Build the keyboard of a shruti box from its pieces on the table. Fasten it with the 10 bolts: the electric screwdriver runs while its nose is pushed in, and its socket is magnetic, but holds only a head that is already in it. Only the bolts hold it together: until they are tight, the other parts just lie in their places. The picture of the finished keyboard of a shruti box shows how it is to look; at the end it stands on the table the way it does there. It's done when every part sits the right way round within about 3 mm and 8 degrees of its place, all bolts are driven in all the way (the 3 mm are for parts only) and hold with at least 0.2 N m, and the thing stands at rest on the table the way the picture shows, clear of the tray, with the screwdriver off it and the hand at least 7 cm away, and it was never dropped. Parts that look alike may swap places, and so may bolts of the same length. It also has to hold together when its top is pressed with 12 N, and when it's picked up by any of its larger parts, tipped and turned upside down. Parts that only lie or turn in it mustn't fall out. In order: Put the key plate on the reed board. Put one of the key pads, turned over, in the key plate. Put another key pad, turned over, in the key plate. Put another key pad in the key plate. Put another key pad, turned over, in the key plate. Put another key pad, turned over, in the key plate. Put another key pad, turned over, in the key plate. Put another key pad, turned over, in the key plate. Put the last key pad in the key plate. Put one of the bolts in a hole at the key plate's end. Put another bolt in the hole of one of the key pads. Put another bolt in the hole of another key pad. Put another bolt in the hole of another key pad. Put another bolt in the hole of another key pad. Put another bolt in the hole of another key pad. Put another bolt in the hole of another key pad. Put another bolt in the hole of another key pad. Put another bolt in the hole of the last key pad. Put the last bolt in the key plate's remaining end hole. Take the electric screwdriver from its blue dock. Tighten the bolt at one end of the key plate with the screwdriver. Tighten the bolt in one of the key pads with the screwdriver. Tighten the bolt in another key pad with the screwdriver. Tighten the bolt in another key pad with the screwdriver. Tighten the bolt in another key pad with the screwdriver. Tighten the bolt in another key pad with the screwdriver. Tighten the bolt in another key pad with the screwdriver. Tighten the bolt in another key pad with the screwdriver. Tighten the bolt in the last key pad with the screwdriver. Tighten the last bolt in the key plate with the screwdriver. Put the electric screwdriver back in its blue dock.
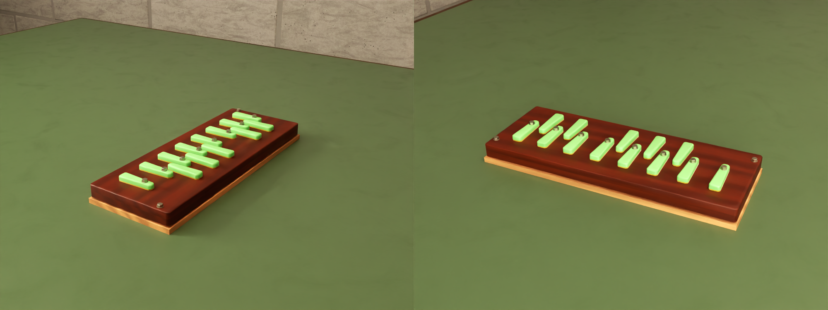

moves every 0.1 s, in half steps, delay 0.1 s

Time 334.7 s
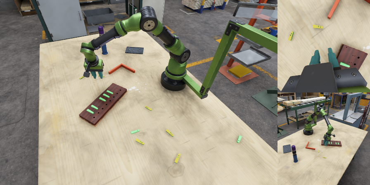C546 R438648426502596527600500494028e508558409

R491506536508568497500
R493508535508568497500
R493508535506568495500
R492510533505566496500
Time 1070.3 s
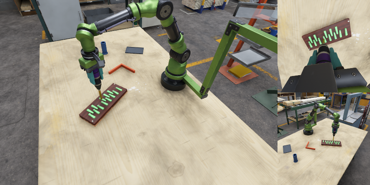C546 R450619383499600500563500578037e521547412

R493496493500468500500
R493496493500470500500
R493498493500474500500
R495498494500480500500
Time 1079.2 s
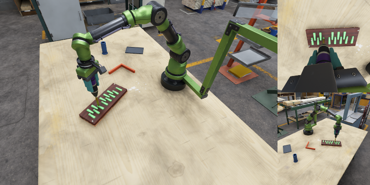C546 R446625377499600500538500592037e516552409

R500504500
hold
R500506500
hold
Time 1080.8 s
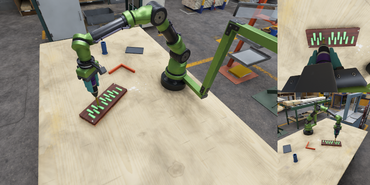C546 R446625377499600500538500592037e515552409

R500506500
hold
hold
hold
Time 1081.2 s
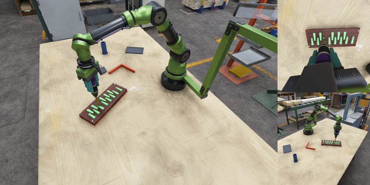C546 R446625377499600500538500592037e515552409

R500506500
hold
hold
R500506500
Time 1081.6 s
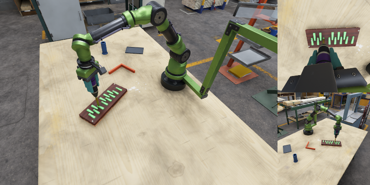C546 R446626377499600500538500592037e515552409

hold
hold
R500506500
hold
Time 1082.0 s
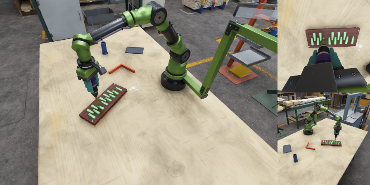C546 R446626377499600500538500592037e515552409

hold
hold
R500506500
hold
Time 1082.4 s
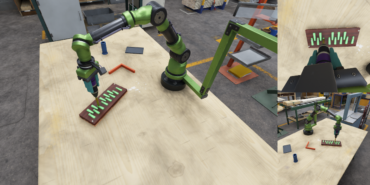C546 R446626377499600500538500592037e515552409

hold
hold
R500506500
hold
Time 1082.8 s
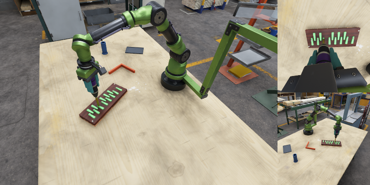C546 R446626377499600500538500592037e515552409

hold
R500506500
hold
hold
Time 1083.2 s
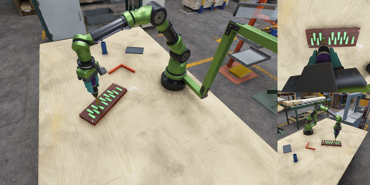C546 R446626377499600500538500592037e515552409

R500508500
hold
R500506500
hold
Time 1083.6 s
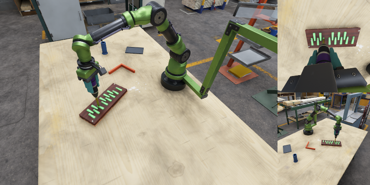C546 R446626377499600500538500592037e515552409

hold
R500506500
hold
hold
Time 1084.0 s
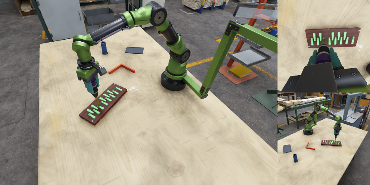C546 R446626377499600500538500592037e515552409

hold
R500508500
hold
R500506500
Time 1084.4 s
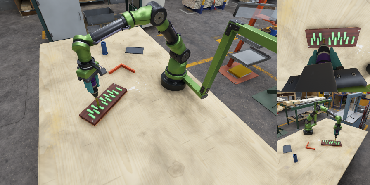C546 R446626377499600500538500592037e515552409

hold
hold
R500506500
hold
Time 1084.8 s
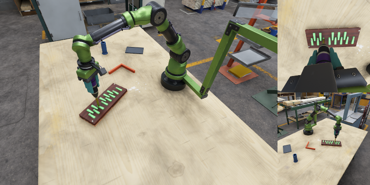C546 R446627377499600500538500592037e515552409

hold
hold
hold
hold
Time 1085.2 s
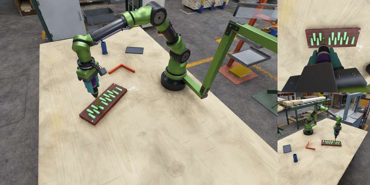C546 R446627377499600500538500592037e515552409

hold
R500502500498496501500
R500494500498492501500
R500474500500492500500
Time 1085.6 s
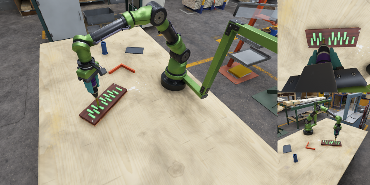C546 R446626377499600500537500593037e515552409

R499452498
R491450491
R483474483
R484494482
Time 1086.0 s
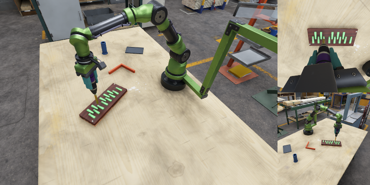C546 R445619376499600500534500594037e514553409

hold
hold
hold
hold
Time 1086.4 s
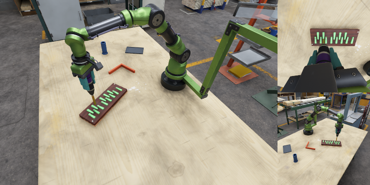C546 R444619374499600500534500594037e513554408

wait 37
R499500498500496500500
R497504492500488500500
R493508487500480500500
R493514483500476500500
R493516483500476500500
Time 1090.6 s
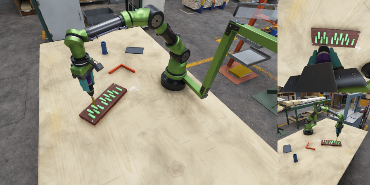C546 R443620372499600500524500597037e512556407

R495512486500482500500
R497506492500490500500
hold
hold
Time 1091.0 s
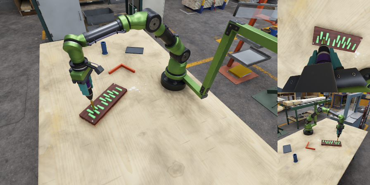C546 R442623370500600500514500599037e510558406

R500498500
hold
Re505500494
hold
R500500500
hold
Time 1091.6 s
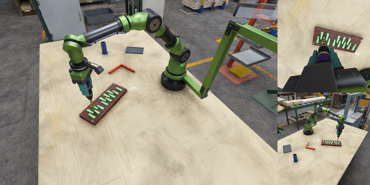C546 R442623370499600500513500599037e511558405

R500502500
R500502500
R500502500
R500502500
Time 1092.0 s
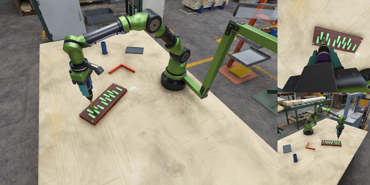C546 R442624370500600500513500599037e511558405

hold
hold
hold
hold
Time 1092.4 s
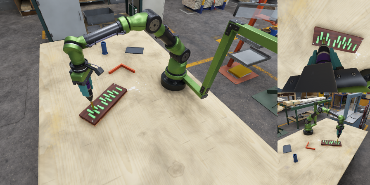C546 R442624370500600500513500599037e511558405

R500498500
hold
R501498502
hold
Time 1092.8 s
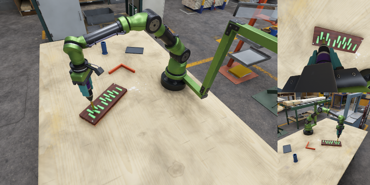C546 R442624370500600500513500599037e511558405

R501498502
hold
R500500500
hold
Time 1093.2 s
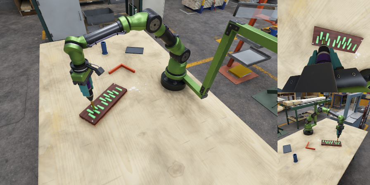C546 R442625370500600500513500599037e511558405

R500500500
hold
hold
hold
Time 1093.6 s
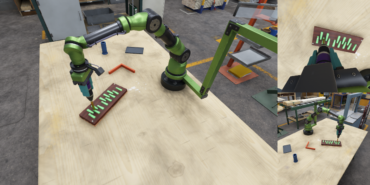C546 R442625370500600500513500599037e511558405

hold
hold
hold
hold
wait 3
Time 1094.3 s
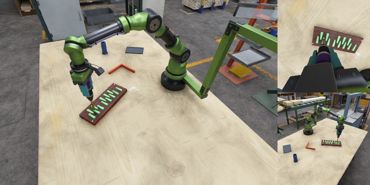C546 R442625370500600500513500599037e511558405

hold
R500504500
R500506500
hold
R500506500
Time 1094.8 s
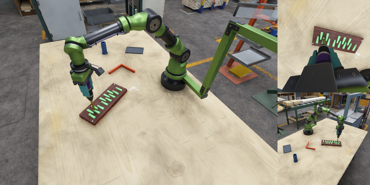C546 R442625370500600500513500599037e511558405

R500508500
hold
hold
R500508500
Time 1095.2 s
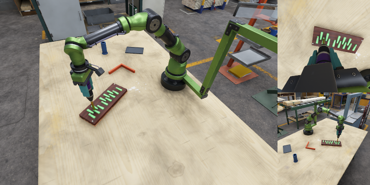C546 R442625370500600500513500599037e511558405

hold
hold
R500508500
hold
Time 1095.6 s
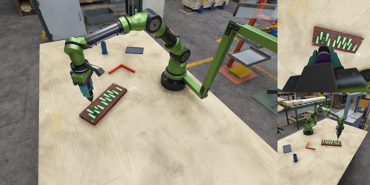C546 R442625370500600500513500599037e511558405

R500510500
hold
hold
hold
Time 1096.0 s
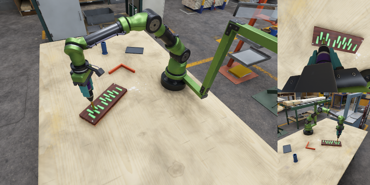C546 R442626370500600500513500599037e511558405

hold
hold
hold
hold
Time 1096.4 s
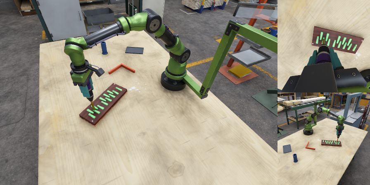C546 R442626370500600500513500599037e511558405

hold
R500508500
hold
hold
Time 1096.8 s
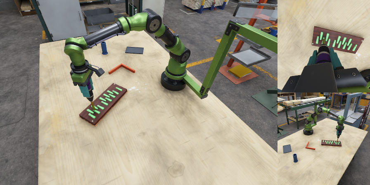C546 R442626370500600500513500599037e511558405

R500508500
hold
R500510500
hold
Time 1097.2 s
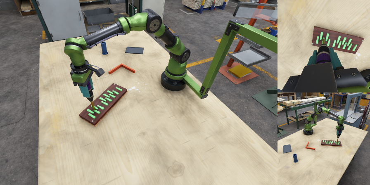C546 R442626370500600500513500599037e511558405

R500508500
hold
hold
hold
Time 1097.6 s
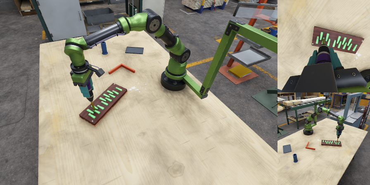C546 R442626370500600500513500599037e511558405

R500508500
hold
hold
R500510500
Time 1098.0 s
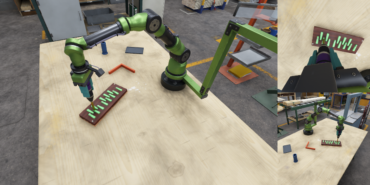C546 R442626370500600500513500599037e511558405

hold
R500508500
hold
hold
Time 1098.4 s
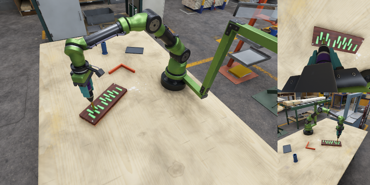C546 R442626370500600500513500599037e511558405

hold
hold
hold
R500508500
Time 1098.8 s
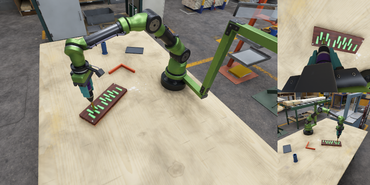C546 R442626370500600500513500599037e511558405

hold
hold
hold
R500508500
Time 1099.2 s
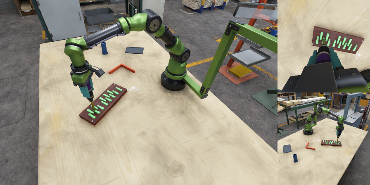C546 R442626370500600500513500599037e511558405

hold
hold
hold
hold
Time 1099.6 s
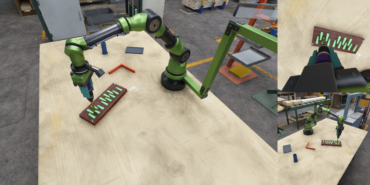C546 R442627370500600500513500599037e511558405

R500508500
hold
hold
hold
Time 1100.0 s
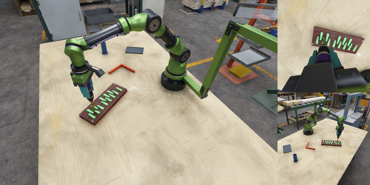C546 R442627370500600500513500599037e511558405

hold
hold
hold
hold
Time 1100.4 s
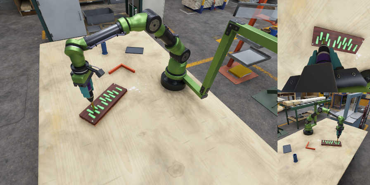C546 R442627370500600500513500599037e511558405

hold
hold
R500502500498496501500
R500492500498492501500
R500472500500492500500
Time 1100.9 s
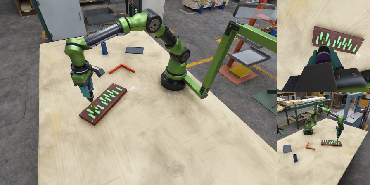C546 R442626370499600500511500599037e511558405

R500452500
R499452498500508500500
R498478497500520500500
R498494494500530500500
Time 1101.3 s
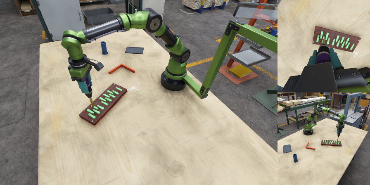C546 R442619370500600500513500599037e511557406

R497498492498534501500
R497498492500534500500
R497498492500534500500
R499496491500536500500
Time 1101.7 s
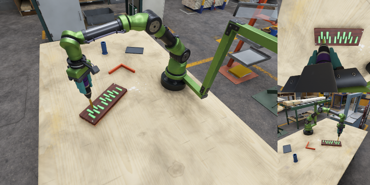C546 R441619368500600500537500593037e511558404

R497496492500536500500
R497498492500532500500
R498498494500528500500
R498498497500518500500
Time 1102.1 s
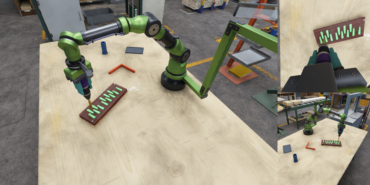C546 R441619366500600500561500580037e510560401

hold
hold
hold
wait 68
R499500496
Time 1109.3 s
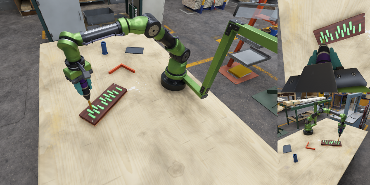C546 R440619366500600500563500578037e510561401

R495504489
R491510484
R490516483
R491514487
